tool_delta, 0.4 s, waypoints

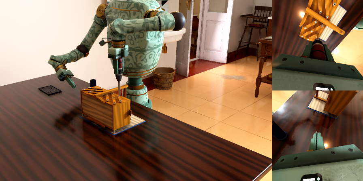R -378 662 1800, 62 60 -51, -35 -37 -86, 2. L -81 459 1472, 1 100 0, 51 0 86, 35. Base. Camera 757, 0 36 93, 100 -1 0

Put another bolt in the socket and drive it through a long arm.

R539525534491523523499 L500500504501501500490 B500500500
